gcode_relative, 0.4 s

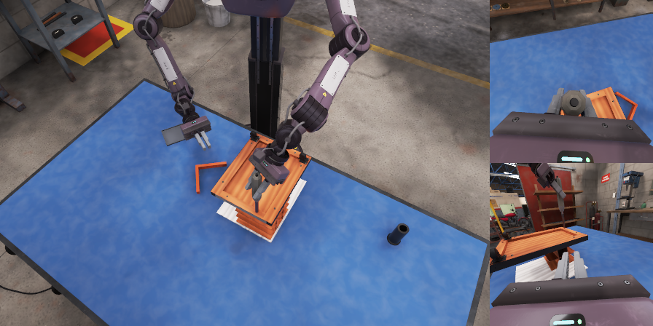R 507 -111 186, 75 66 -7, 66 -75 -1, 9. L 738 127 330, 46 -38 -80, -64 -77 0, 29. Base. Camera 1208 247 1186, -54 -16 -83, -23 97 -4

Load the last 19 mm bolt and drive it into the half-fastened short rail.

T1 G91 G1 X0.0 Y0.0 Z0.0 A0.0 B0.0 C0.0 S9.2
T2 G91 G1 X-0.7 Y0.5 Z-5.3 A0.0 B0.0 C0.0 S0.1
